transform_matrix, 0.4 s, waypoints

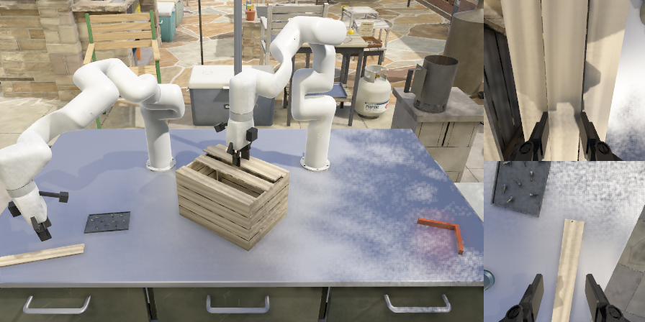R 581 -603 100, -1 17 -99, 93 37 6, 58. L 360 11 225, 0 0 -100, -79 61 0, 41. Camera 1581 4 976, -85 1 -53, 1 100 0
right matrix: -0.370 0.929 -0.007 0.581 0.915 0.366 0.167 -0.603 0.158 0.055 -0.986 0.100; gripper: 0.058
left matrix: -0.608 -0.794 0.001 0.360 -0.794 0.608 -0.003 0.011 0.002 -0.002 -1.000 0.225; gripper: 0.041

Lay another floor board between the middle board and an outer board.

right matrix: -0.239 0.971 0.002 0.605 0.971 0.239 0.003 -0.651 0.002 0.003 -1.000 0.058
left matrix: -0.609 -0.793 -0.001 0.360 -0.793 0.609 -0.003 0.011 0.002 -0.001 -1.000 0.225; gripper: 0.033
